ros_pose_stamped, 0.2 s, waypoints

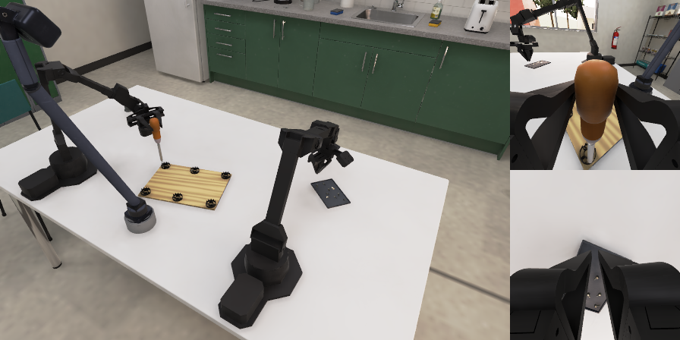R 523 -442 821, 0 10 -100, 97 -25 -3, 8. L 280 154 958, -33 -93 -13, -94 34 1, 37. Camera -491 -757 1633, 68 40 -62, 52 -86 0
right_pose: {position: {x: 0.5232, y: -0.4417, z: 0.8214}, orientation: {x: -0.790, y: -0.611, z: -0.030, w: 0.040}}
right_gripper: {position: 0.0079}
left_pose: {position: {x: 0.2798, y: 0.1544, z: 0.9575}, orientation: {x: 0.434, y: -0.612, z: 0.379, w: 0.542}}
left_gripper: {position: 0.0365}

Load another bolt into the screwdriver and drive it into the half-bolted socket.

right_pose: {position: {x: 0.5262, y: -0.4684, z: 0.8152}, orientation: {x: -0.804, y: -0.595, z: -0.010, w: 0.016}}
right_gripper: {position: 0.0084}
left_gripper: {position: 0.0324}
